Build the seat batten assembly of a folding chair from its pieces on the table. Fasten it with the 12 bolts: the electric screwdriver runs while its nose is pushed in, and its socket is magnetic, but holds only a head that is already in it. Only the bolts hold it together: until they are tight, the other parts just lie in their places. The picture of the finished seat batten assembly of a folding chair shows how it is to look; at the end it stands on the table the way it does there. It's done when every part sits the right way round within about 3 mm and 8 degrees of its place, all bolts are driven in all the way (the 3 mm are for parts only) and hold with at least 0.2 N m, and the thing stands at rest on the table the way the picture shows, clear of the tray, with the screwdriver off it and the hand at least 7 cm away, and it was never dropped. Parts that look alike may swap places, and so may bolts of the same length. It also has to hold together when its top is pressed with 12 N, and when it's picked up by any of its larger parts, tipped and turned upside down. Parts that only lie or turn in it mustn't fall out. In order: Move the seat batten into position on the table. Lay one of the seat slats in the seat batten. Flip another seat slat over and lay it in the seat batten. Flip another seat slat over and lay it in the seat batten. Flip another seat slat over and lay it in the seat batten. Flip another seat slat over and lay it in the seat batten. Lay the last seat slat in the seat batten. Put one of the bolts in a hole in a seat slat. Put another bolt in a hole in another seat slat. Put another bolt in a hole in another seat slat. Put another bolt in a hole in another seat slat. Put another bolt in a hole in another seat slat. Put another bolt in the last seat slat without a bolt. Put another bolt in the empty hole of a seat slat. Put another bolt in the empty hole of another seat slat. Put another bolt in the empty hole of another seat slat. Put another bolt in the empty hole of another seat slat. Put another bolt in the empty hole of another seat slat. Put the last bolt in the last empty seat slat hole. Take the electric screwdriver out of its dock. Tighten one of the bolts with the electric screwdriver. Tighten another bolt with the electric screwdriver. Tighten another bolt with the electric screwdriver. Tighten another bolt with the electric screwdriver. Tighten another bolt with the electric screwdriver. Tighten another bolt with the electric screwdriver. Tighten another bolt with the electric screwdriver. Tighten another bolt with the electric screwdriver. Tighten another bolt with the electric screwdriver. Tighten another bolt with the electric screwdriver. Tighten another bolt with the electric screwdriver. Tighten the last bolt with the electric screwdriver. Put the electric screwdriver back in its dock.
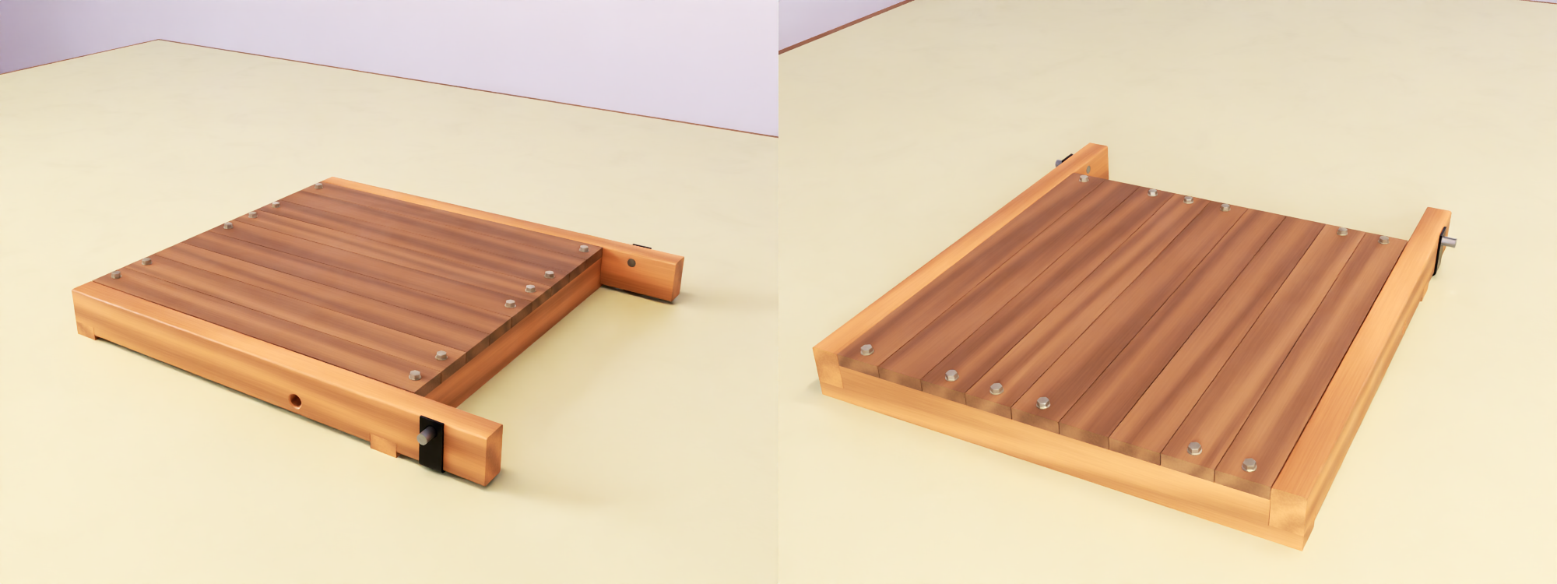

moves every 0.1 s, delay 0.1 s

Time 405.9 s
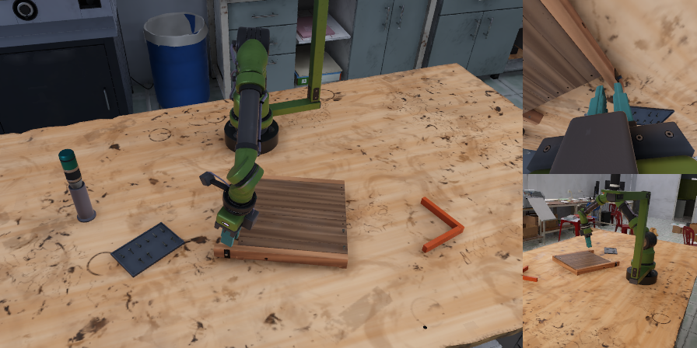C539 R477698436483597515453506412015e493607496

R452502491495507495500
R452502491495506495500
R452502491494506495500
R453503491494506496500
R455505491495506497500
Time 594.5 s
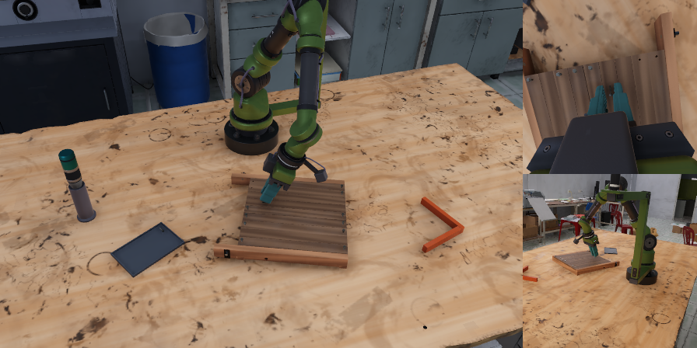C539 R501699473457590506512499599015e526594527

R499494500501500514500
R499497500501500509500
hold
hold
hold
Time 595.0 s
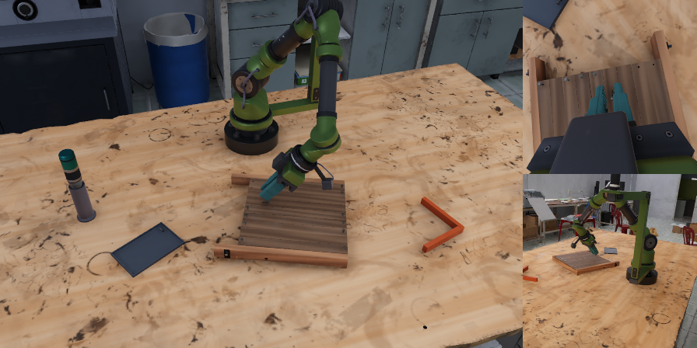C539 R501696473440580507512500599015e536600528

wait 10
R500501500501501502497
R501503500501502505500
R501506500502504509507
R501508500502506512500
R501509500502505510500
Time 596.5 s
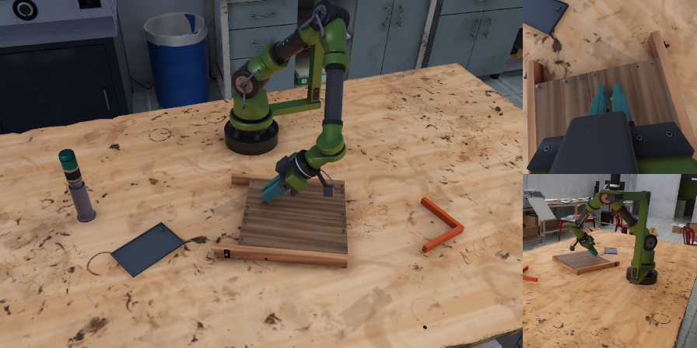C539 R501698473433573512517499599012e540604526

R501508500501503505500
R500505500500501502500
hold
hold
hold
hold
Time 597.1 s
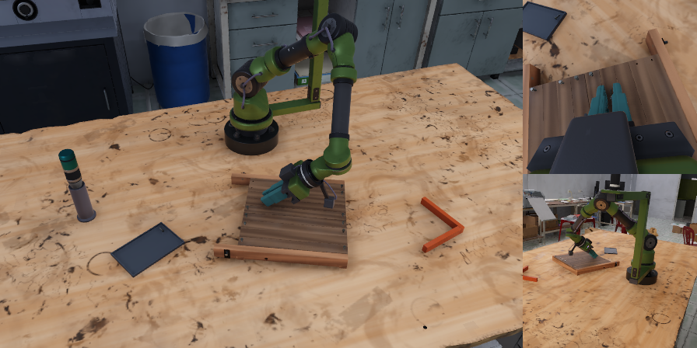C539 R501701473428568515520500598012e545611523

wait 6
R500501500
hold
R500502500
R500502500
R500502500
R500502500
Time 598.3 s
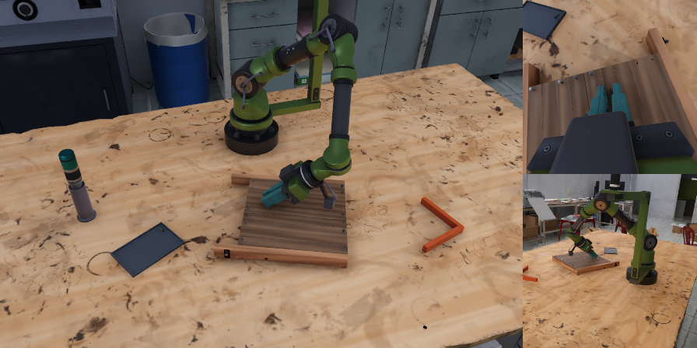C539 R501701473428568515520500598012e545612523

hold
R500502501
hold
hold
hold
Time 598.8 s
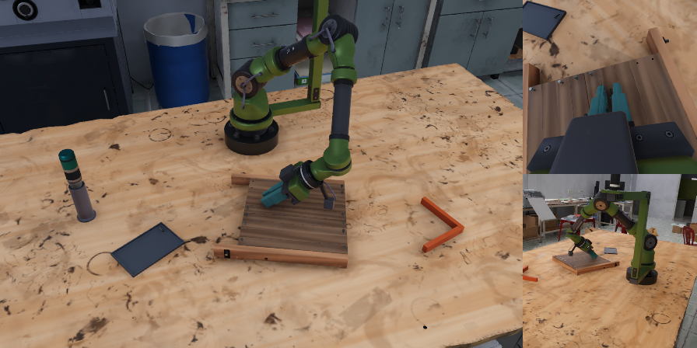C539 R501702473428568515520500598012e545612523

hold
hold
Re505505502
hold
R500501500
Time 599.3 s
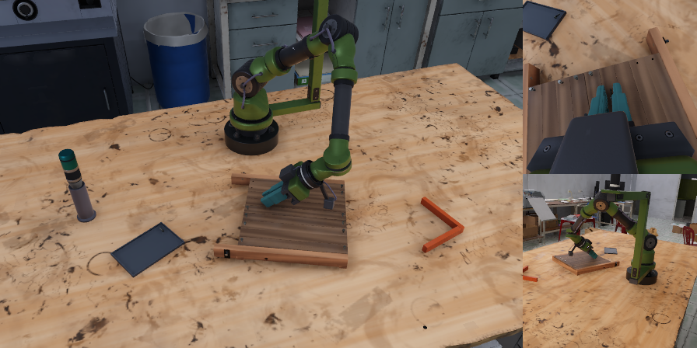C539 R501702473428568515520500598012e546612523

R500501500501500500488
hold
hold
R500501501500500499500
hold
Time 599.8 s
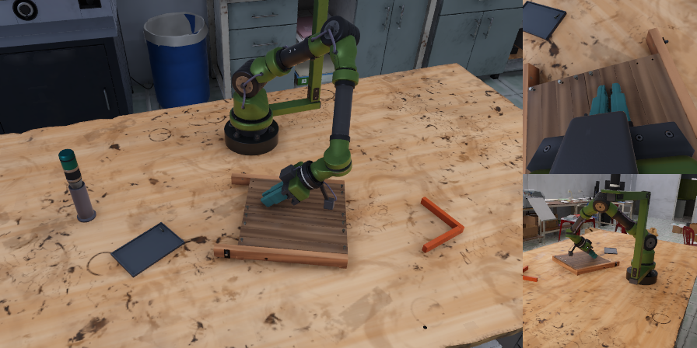C539 R501702473428567516520499598010e547613523

hold
hold
hold
hold
hold
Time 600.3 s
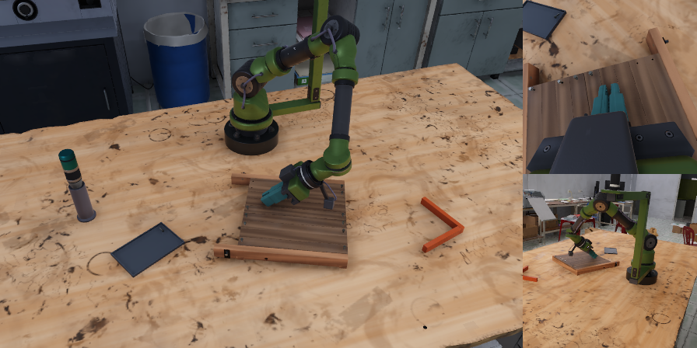C539 R501702473428568515520499598006e547613523

hold
hold
hold
hold
R500496500
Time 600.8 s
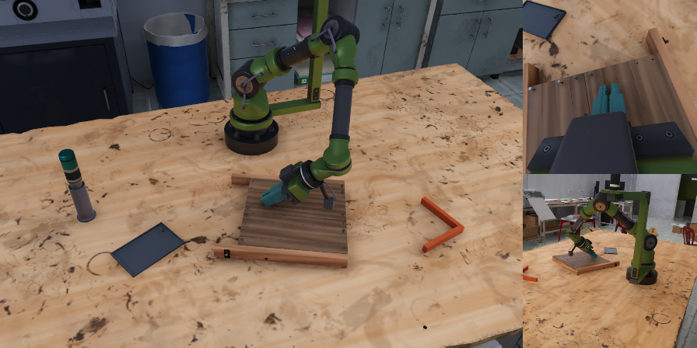C539 R501702473428568515520499598006e547613523

R500490501
R497487504501501492500
R493488508502502482500
R490492511502502474500
R490496512501501472500
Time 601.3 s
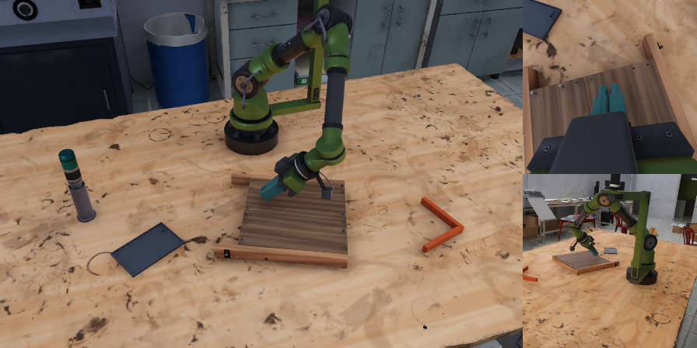C539 R500697475438577518522495598006e539604525

R490499512500501471500
R490500511499501471500
R491500511498501471500
R491500510496501471500
R491501510494500471500
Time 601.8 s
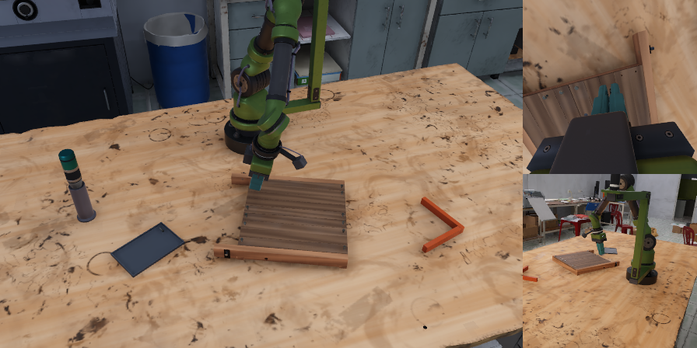C539 R495696481487598517518485597006e512588528

R491501510493500472500
R490501510492500473500
R489501510491500473500
R490503508490500476500
R492505506490501480500
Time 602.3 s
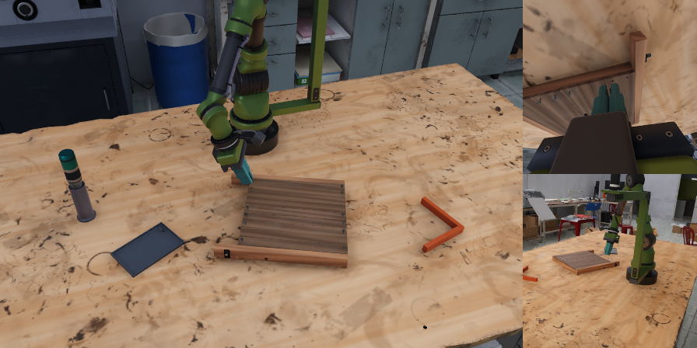C539 R489697487539592503512492599006e495585528

R495507504493501487500
R498509502
R499507501500499499500
hold
hold
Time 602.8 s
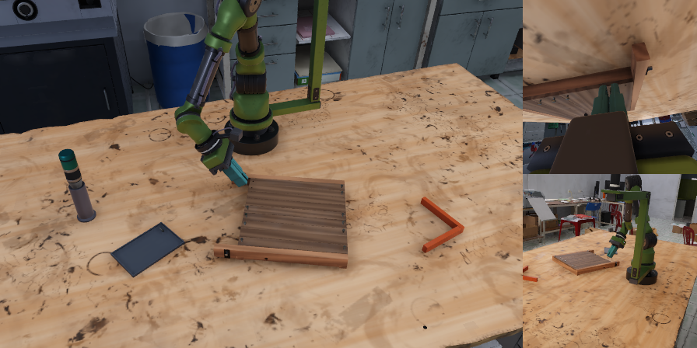C539 R487700489557582493513500599006e488589520

hold
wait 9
R502500499
R506501499
R509502499
R508503499
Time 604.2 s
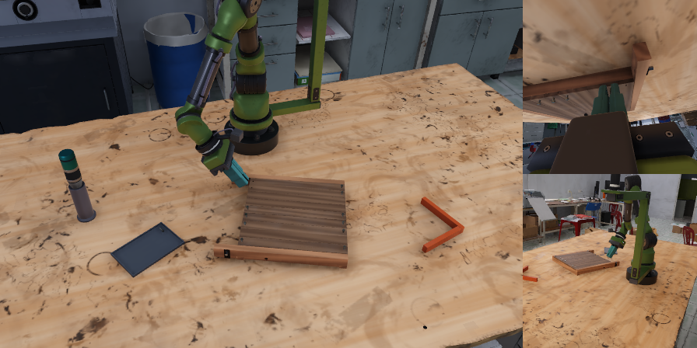C539 R488700488557582494512499599006e489589520

R506503500
R503502500
hold
hold
hold
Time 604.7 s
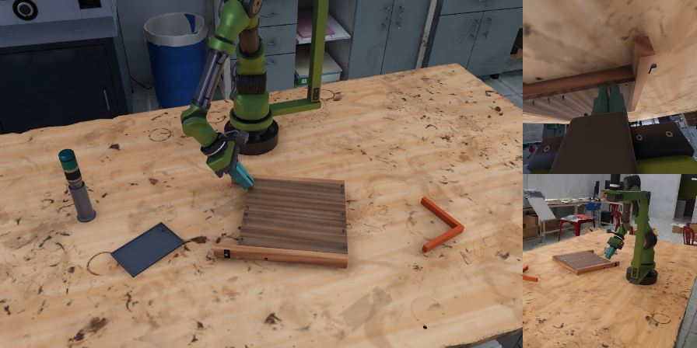C539 R491702488557582494512499599006e490589520

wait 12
R500501501
hold
R500502500
hold
R500501500
R500502500
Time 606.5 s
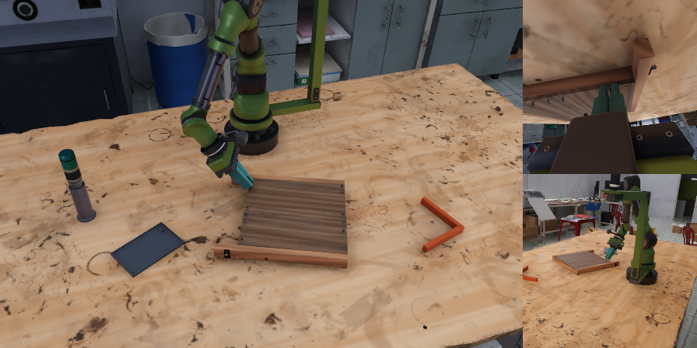C539 R491702488557582494512499599006e489589519

hold
hold
R500501500
hold
hold
hold
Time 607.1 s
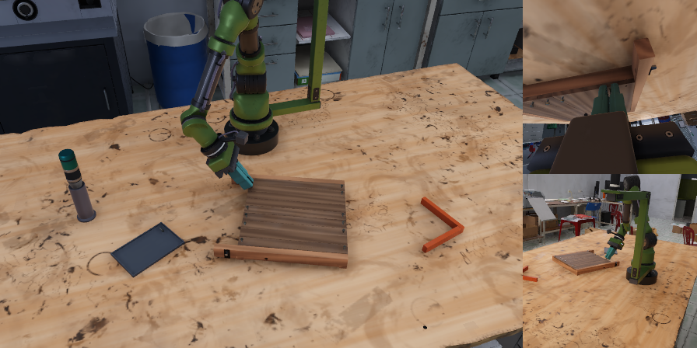C539 R491702488557582494512499599006e489589519

R500502500
hold
hold
hold
hold
Re495499502
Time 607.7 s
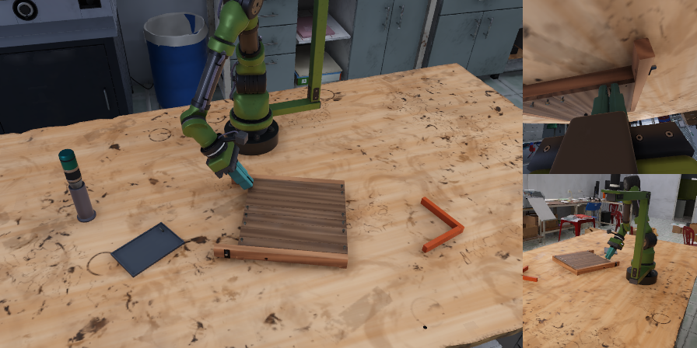C539 R491702488557582494512499599006e489589519

hold
hold
hold
R500501500
R500499500
R500498500
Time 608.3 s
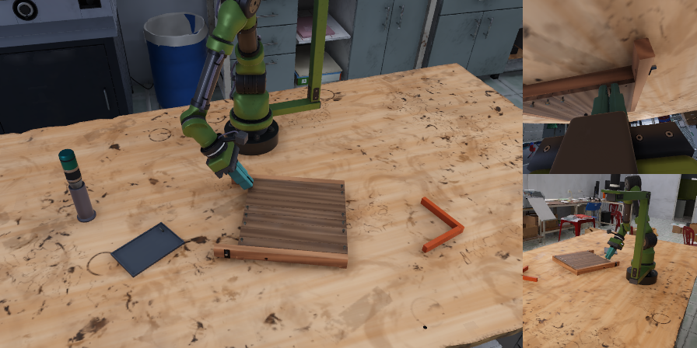C539 R491702488557582494512499599006e488589520

hold
hold
R499500499
hold
R500500500
